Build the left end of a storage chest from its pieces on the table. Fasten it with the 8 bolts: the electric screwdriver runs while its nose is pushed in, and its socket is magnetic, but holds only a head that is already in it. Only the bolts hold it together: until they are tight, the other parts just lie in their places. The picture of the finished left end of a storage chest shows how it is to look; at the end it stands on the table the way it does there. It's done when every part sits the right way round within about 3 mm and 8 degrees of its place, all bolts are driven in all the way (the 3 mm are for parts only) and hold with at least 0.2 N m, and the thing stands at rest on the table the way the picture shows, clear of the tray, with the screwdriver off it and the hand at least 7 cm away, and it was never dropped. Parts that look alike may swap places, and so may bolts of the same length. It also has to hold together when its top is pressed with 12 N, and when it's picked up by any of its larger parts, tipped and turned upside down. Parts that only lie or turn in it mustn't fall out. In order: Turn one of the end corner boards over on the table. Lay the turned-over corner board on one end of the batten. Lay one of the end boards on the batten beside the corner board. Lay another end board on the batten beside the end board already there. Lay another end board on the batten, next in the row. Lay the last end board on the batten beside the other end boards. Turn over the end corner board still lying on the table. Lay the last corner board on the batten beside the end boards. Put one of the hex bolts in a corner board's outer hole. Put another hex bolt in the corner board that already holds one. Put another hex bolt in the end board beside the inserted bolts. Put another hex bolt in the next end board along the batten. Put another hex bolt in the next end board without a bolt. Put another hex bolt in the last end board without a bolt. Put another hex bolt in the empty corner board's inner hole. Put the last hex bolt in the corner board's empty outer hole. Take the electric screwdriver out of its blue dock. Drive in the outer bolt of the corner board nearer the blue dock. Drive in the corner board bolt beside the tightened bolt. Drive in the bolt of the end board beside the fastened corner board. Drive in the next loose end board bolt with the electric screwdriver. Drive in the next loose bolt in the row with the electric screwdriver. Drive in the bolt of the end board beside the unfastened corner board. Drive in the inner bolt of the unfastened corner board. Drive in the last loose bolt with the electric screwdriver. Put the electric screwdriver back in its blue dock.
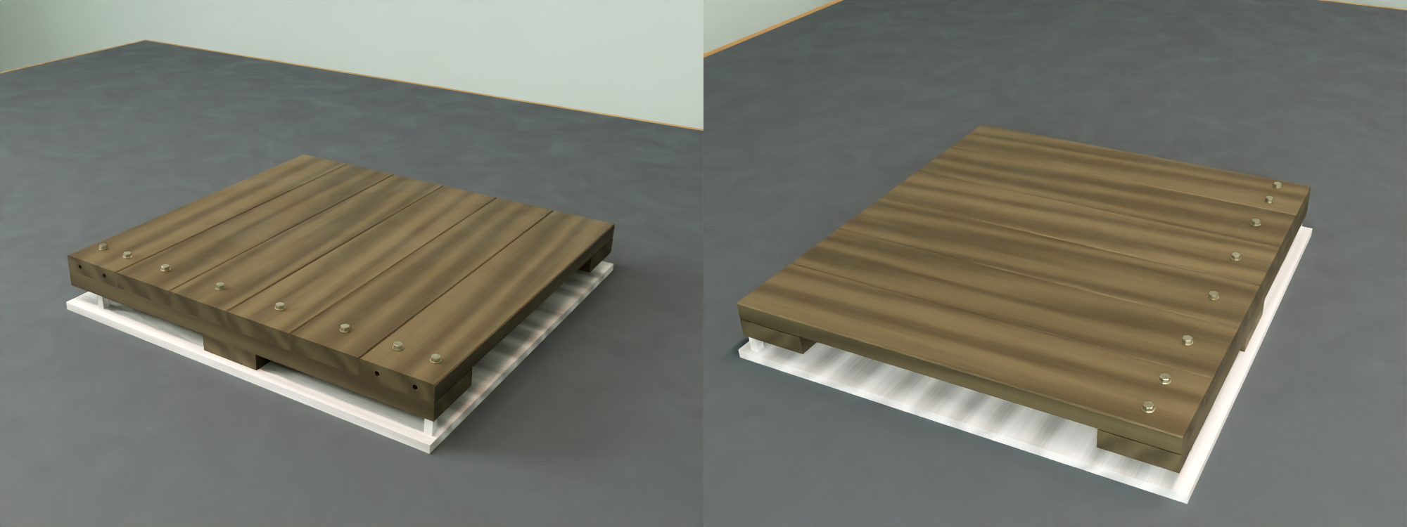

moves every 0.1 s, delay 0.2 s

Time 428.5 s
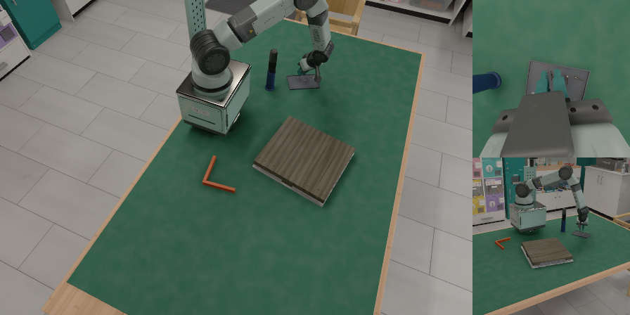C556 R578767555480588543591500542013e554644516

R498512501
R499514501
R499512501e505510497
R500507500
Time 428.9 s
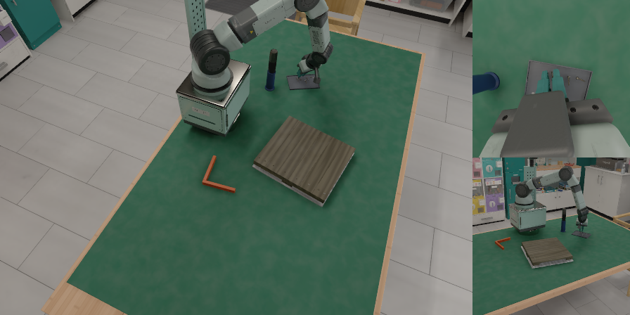C556 R577771556480588543591500542010e556647516

hold
R500501500500499500500
R501500500500497500500
R501500500500494500500
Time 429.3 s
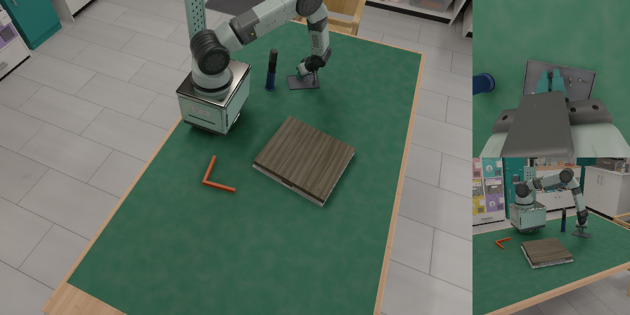C556 R577774556480588543591500542010e557649515

R501500501500489500500
R502500502500485500500
R503500502500484500500
R503500501500485500500
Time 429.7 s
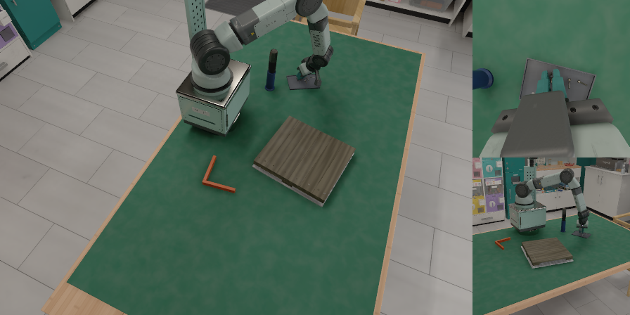C556 R577774556475588540585500553011e556651518

R502499501500489500500
R501498500500494500500
R500493500
R501487500500501500503
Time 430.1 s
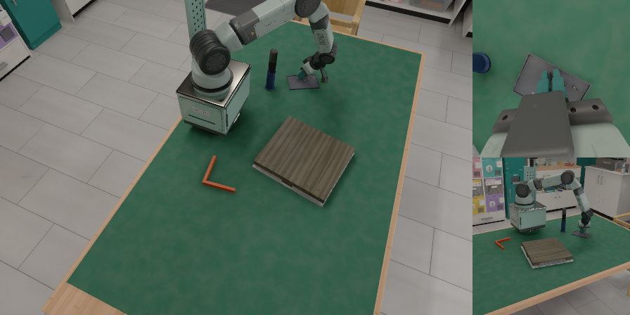C556 R579773556468588535573500568010e556653520

R502485499500503500500
R502487498500504500500
R501492499
R500497500500501500500
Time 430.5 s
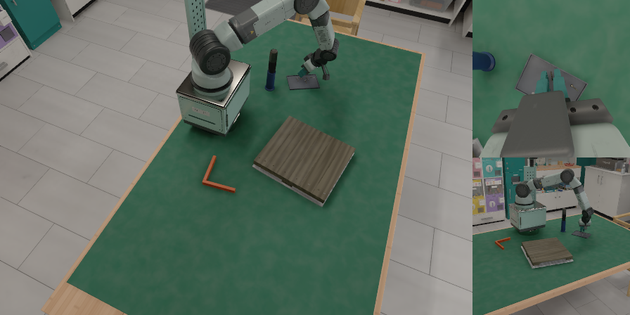C556 R579768556469588535575500567013e555648520

hold
hold
hold
hold
hold
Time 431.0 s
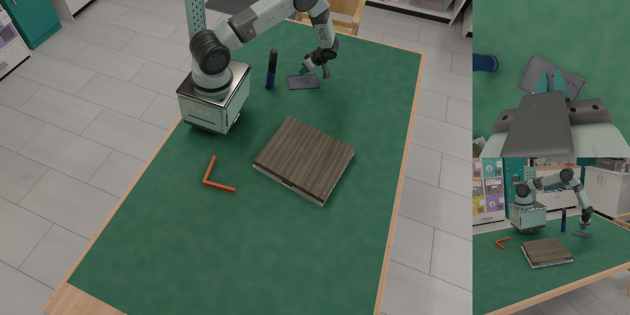C556 R579767556469588536576500565013e554648519

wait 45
R500501500502500502500
R500503500505500504500
R500505499508500507500
R500506499511499509500
R499507500512499511500
R500506500512499511500
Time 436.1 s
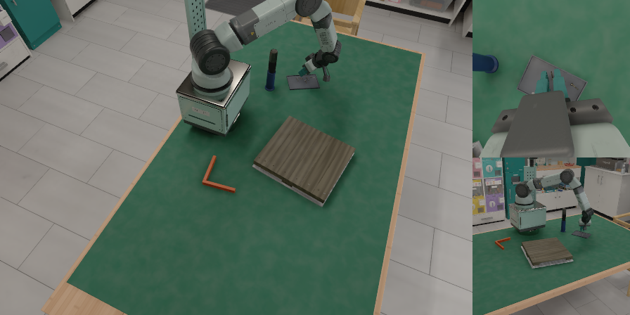C556 R579769556463582543576500565013e559654514

R501505499510500509500
R501505499508500507500e509522483
R499505500506500504500
R499506500503500502500
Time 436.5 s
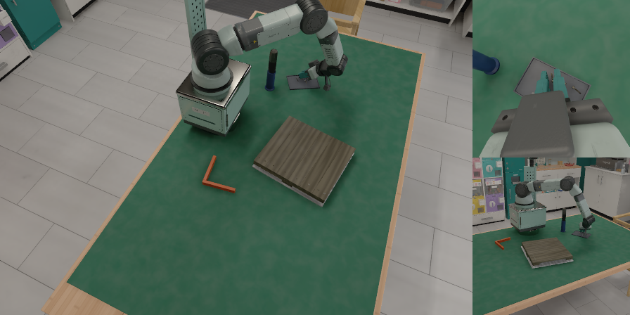C556 R579771556451568554575500566013e564665507

R499506501501500501500
R500505500
hold
R501501500
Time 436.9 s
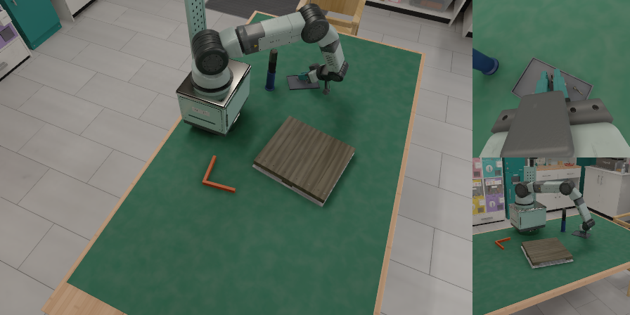C556 R579774556449564557575500567013e565669505

R500501500
R500501500500500500487
hold
hold
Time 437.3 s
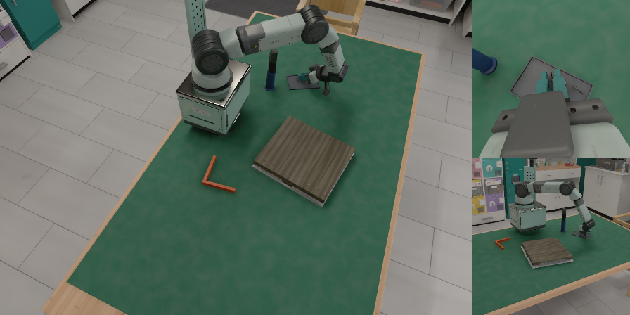C556 R579774556449565557575500567011e565669505

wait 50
R500500500
R499495500
R499489499
R500478494499501499500
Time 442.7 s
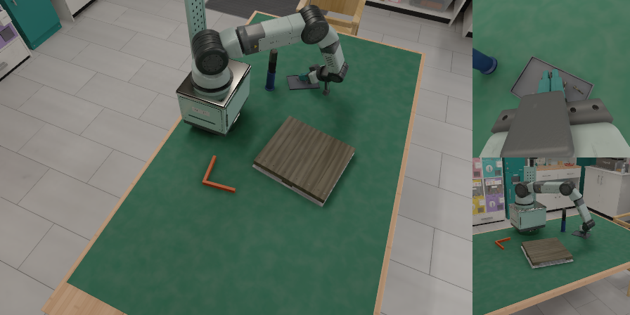C556 R579772556449565557575500566006e565668505

R500471486497502498500
R498473473495504496500
R495480460492506494500
R494487453490507493500
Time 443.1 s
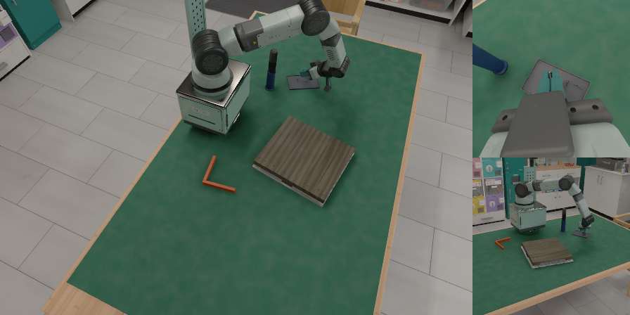C556 R578762547455570556578500563006e562655503

R494490450489507492500
R493492450489507492500
R494493447489507493500e486469482
R494495449488507494500
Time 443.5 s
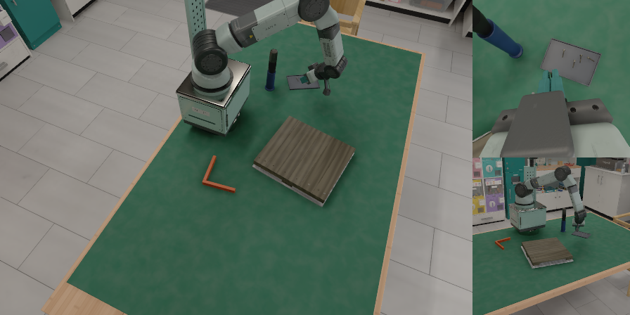C556 R576758529468581549584499555006e557638496

R495497450488508494500
R494497450488508493500
R494497448487508494500
R493497448487507495500
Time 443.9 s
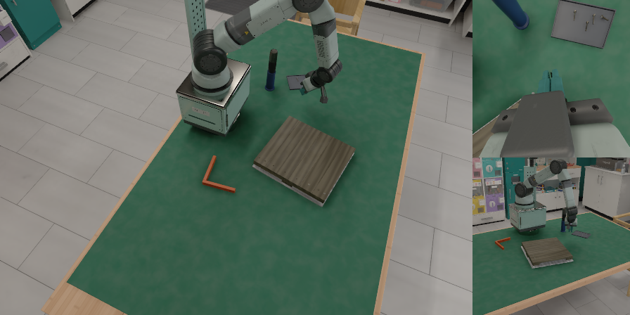C556 R573756505483592536590499544006e551629490

R493497446487508495500
R492497446487508495500
R491496448487508495500e491489489
R492496448486507496500
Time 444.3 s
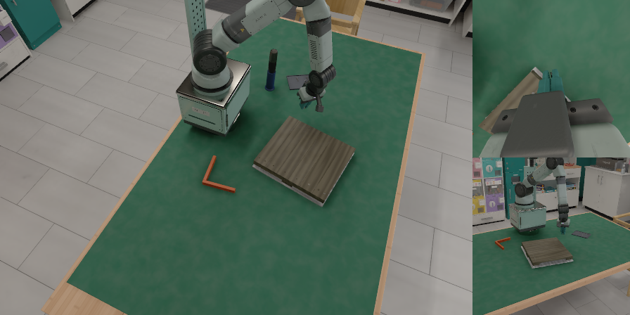C556 R570755484492597522594500534006e547623486

R493496448486507496500
R491497447486508497500
R490498447486508497500
R491499448486508497500
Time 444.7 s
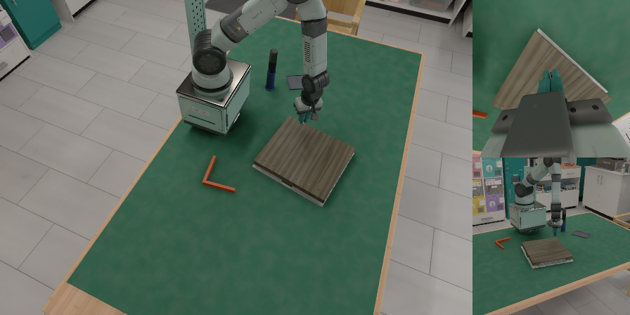C556 R566754459500600500598500522006e544620483

R492500447486508497500
R491501447486508498500
R491502448486508499500
R491503447486508499500
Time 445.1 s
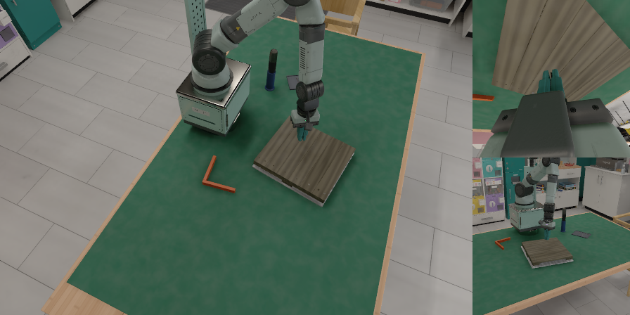C556 R563754440503598482599499512006e545621479

R490504447486508499500
R491506454487507500500
R492509460488506500500
R496512475492504500500
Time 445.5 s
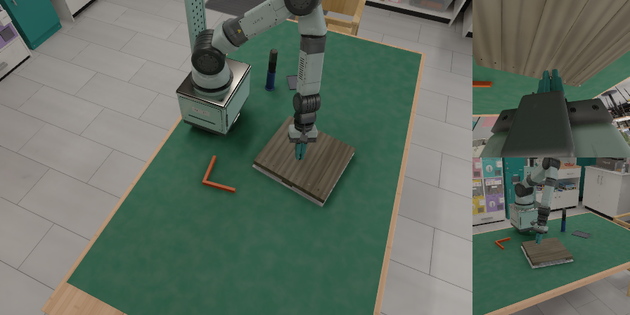C556 R559755418500593463600500500006e550627474

R499512490
R500509498
R500503500
hold
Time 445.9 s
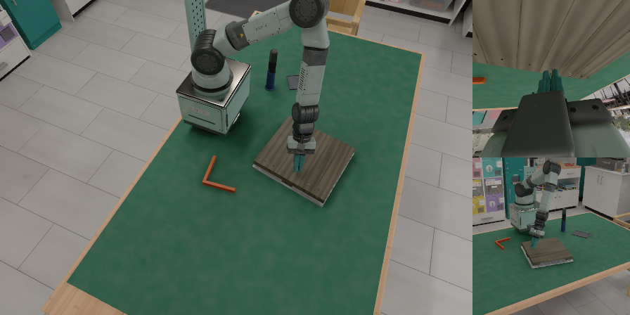C556 R557760411499590456600500497006e553632470

hold
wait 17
R500501499
R500502498
R500503496
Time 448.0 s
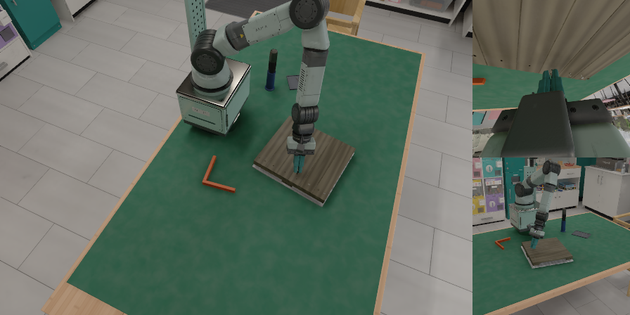C556 R558760411499590457600500497006e553632470

R500503495
R500504496
R499504497e502504497
R499504497
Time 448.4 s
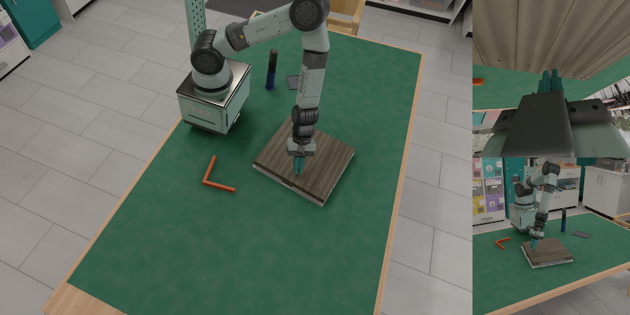C556 R558761410499590457600500497006e553634467

R500504498
R500503500
R500502500
R500502499
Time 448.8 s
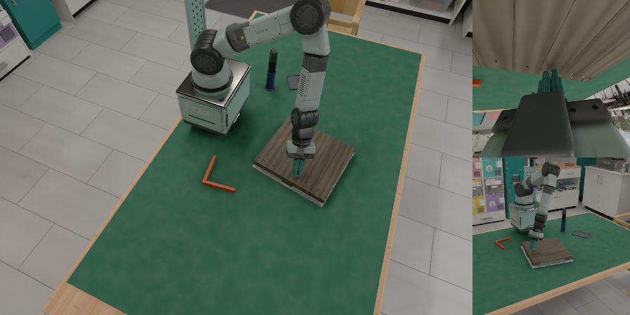C556 R558763409499590457600500497006e554635467

hold
hold
R501501499
hold
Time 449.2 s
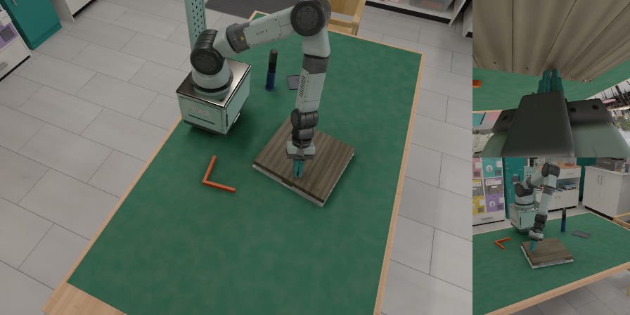C556 R558763409499590457600500497006e554635466

R500501499
hold
hold
hold
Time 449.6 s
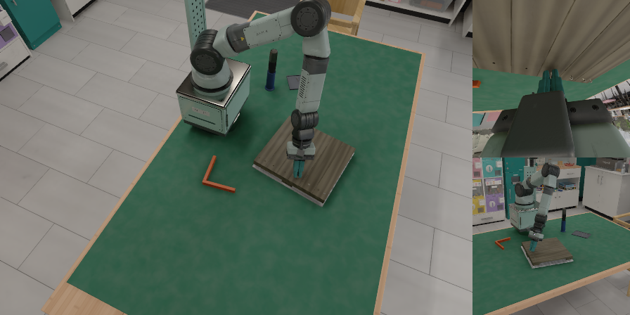C556 R558764408499590457600500497006e554636466

R499501500
hold
R499502500
R499502501
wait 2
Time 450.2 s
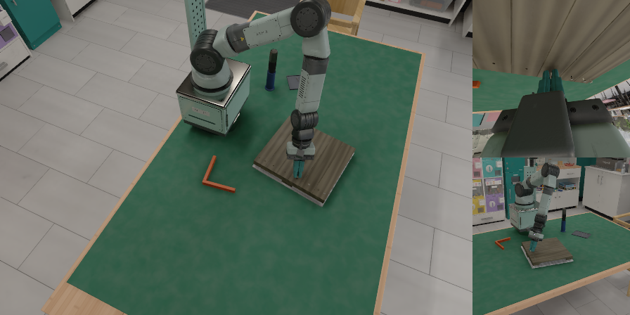C556 R558764408499590457600499497006e554636465

R499501501
hold
hold
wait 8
R500501501500500501514
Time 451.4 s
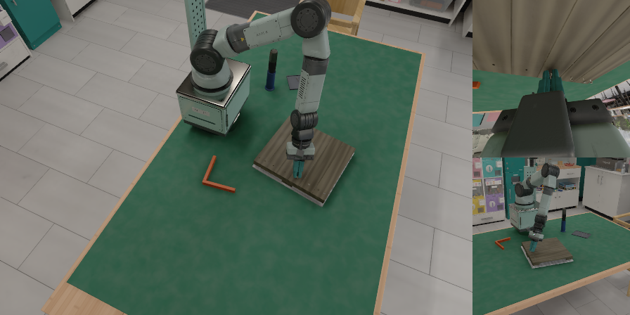C556 R558764408499590456600499497006e554636465

R500501501500500501507
hold
hold
hold
hold
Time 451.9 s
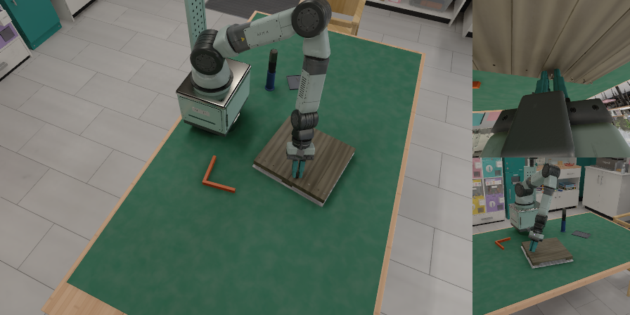C556 R558765409499590456600500497013e554637466

hold
hold
hold
hold
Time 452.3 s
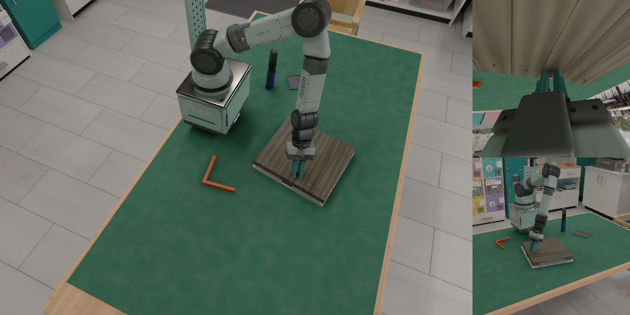C556 R558765409498590456600500497013e554637466

hold
hold
hold
hold
